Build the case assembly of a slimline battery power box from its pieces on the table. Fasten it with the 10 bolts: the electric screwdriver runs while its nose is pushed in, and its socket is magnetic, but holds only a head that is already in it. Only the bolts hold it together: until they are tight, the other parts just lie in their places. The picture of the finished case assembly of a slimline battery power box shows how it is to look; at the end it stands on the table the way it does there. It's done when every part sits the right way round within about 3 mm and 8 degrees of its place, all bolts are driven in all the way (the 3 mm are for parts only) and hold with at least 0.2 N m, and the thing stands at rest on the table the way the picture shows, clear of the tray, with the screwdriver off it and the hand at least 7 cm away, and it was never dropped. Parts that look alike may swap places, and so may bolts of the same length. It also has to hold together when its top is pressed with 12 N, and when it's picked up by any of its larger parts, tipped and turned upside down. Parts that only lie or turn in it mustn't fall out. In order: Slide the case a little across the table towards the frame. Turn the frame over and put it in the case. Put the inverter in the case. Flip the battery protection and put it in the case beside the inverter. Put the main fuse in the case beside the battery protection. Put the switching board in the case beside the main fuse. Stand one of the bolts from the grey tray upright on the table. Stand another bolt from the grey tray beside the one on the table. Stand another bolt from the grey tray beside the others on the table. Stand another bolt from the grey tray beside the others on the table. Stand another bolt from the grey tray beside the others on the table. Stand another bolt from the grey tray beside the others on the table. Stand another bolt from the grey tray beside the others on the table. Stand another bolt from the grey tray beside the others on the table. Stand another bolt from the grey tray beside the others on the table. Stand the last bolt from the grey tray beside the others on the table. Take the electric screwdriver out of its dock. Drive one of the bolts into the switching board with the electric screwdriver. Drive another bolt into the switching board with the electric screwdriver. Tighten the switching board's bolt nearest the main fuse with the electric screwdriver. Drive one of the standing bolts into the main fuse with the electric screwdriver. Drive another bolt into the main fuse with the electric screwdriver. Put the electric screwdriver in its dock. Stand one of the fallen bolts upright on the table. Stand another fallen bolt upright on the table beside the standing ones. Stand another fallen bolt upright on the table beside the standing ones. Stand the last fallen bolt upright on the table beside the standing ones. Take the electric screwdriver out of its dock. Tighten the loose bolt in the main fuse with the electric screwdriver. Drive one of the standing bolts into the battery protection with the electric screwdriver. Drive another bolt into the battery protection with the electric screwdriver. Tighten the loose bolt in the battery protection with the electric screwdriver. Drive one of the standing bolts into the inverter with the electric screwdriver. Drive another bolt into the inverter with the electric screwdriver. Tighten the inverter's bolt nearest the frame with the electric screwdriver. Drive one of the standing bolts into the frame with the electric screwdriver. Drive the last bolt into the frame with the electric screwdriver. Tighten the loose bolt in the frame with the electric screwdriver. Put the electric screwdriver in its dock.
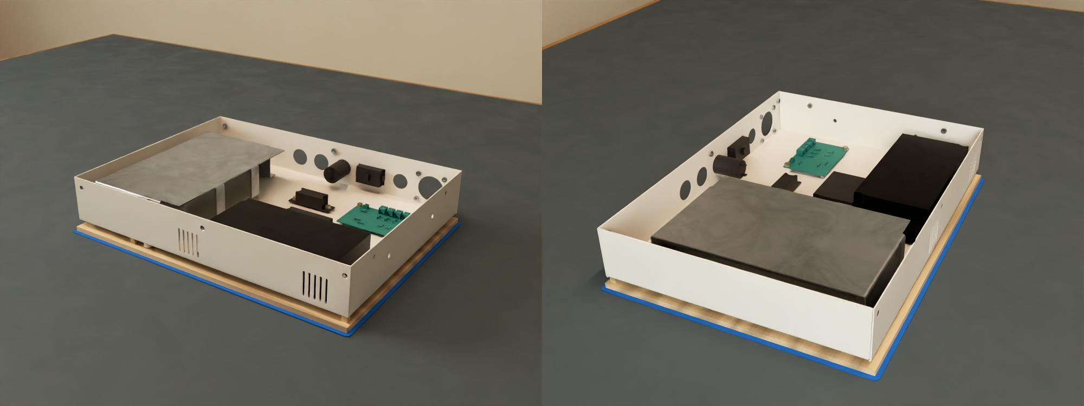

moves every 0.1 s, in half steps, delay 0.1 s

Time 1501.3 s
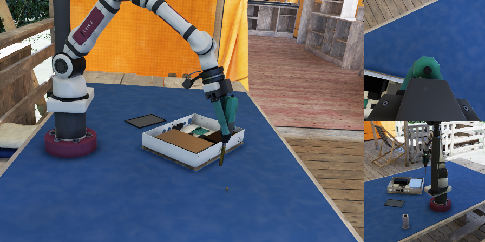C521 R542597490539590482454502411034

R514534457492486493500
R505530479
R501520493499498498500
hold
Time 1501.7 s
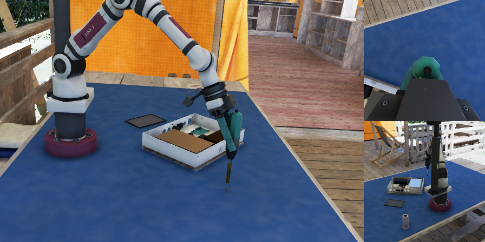C521 R544604482544588482462500407034

hold
hold
hold
hold
hold
hold
hold
R500498500
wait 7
R500502500
R502512499
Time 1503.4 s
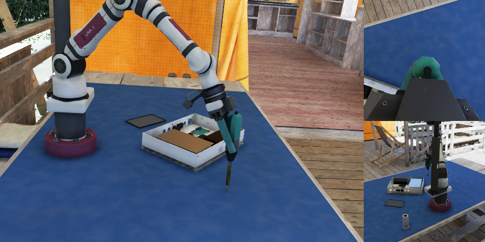C521 R544605482544588482462500407034

R502516499
hold
hold
R500498500
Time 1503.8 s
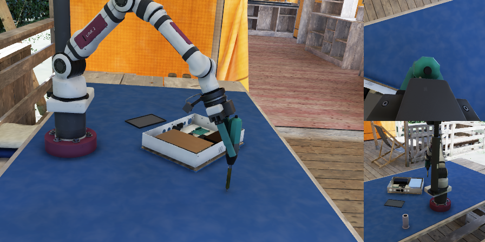C521 R545608482544588482462500407034

hold
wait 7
R499498503
hold
hold
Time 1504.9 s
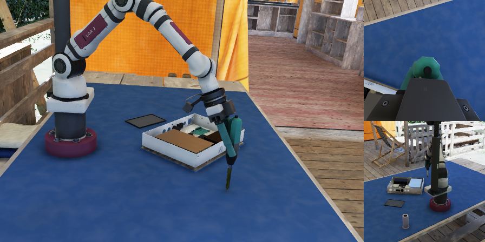C521 R545608483544588482462500407034

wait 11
R499500503
R499502503
hold
hold
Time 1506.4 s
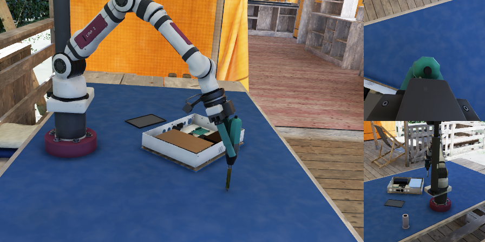C521 R545608483544588482462500407034

hold
hold
hold
hold
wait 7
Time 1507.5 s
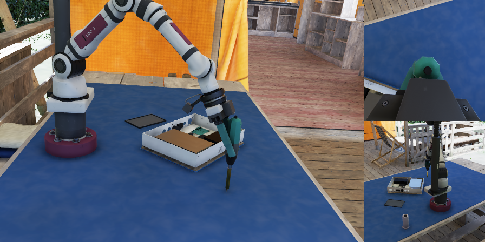C521 R545608483544588482462500407034

hold
hold
hold
hold
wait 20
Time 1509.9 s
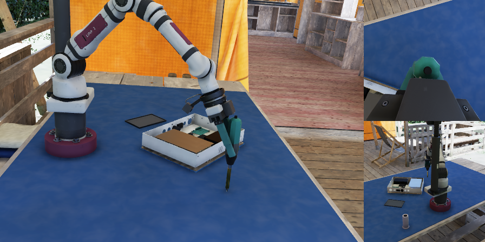C521 R545608483544588482462500407034

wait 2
R500498500
hold
R501496502
R500492500
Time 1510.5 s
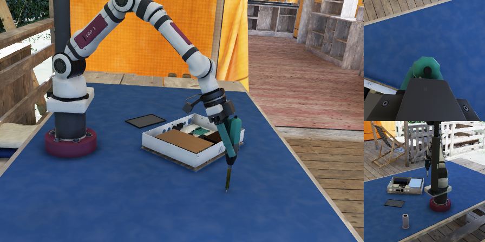C521 R545608483544588482462500407034

R500490500
hold
R498496501
hold
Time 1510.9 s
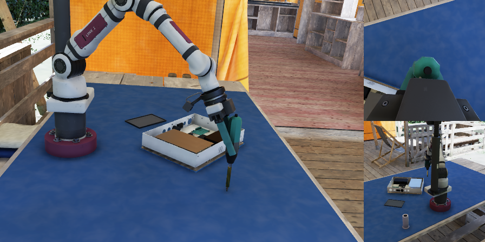C521 R545607483544588482462500407034

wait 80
R499498498
R501498497
R501500497
R500502500
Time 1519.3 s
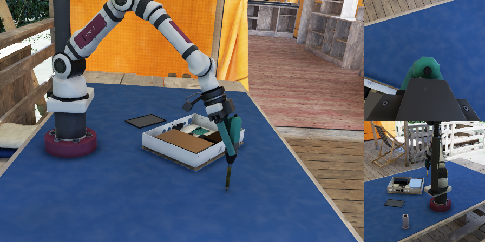C521 R545607483544588482462500407034

R500502500
hold
R500498500
hold
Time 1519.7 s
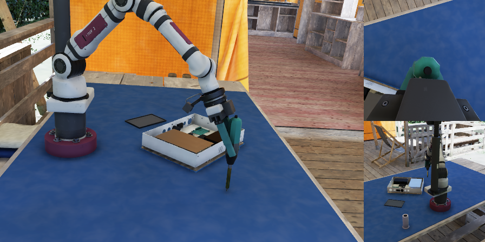C521 R545608483544588482462500407034

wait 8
R500502500
R500504500
hold
hold
hold
